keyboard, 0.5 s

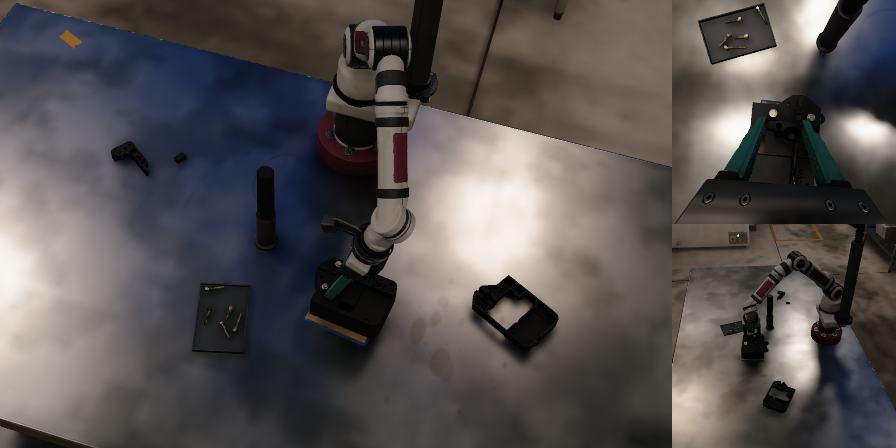R 82 1475 980, -32 94 14, 40 0 92, 51. Camera 1568, 4 80 60, 100 -5 0

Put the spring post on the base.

> f3 x10
